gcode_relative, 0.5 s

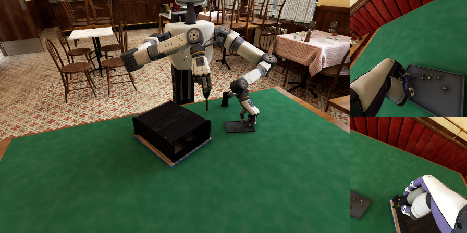R 587 -119 1034, -1 19 -98, 95 -29 -7, 25, tips 13 23 124, 23 61 126, 6 65 126, -10 43 56, -22 42 51. L 597 126 765, 8 -14 -99, -89 -46 0, 0, tips 18 -38 106, 19 -51 108, 6 -45 65, -10 -42 58, -22 -41 52. Base. Camera 1361 -492 1441, -80 22 -55, 29 96 -4

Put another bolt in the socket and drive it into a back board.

T1 G91 G1 X18.3 Y78.8 Z5.9 A17.9 B0.7 C-2.0 S9.6
T2 G91 G1 X0.8 Y-1.1 Z16.4 A-7.5 B-1.6 C-2.9 S0.0
